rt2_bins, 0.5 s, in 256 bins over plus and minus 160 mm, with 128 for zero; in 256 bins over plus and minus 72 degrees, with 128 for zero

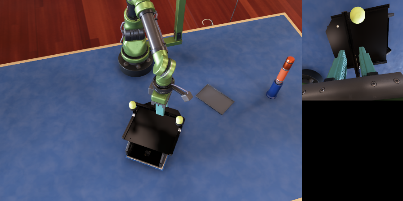R 411 8 208, 0 0 -100, 81 -58 0, 30. Camera 962 -178 1086, -55 15 -82, 26 97 0

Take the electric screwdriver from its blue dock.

0 135 138 138 128 128 128 174
